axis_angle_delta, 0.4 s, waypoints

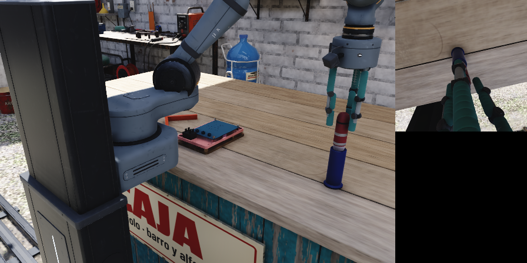R 449 -347 941, -1 0 -100, 51 -86 -1, 46. Base. Camera -356 -622 1242, 67 64 -38, 69 -73 -2

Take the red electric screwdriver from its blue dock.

position: -0.1 0.0 -3.1; rotation: -0.95 -0.17 -0.26 0.2
base: 0.0 0.0 0.0
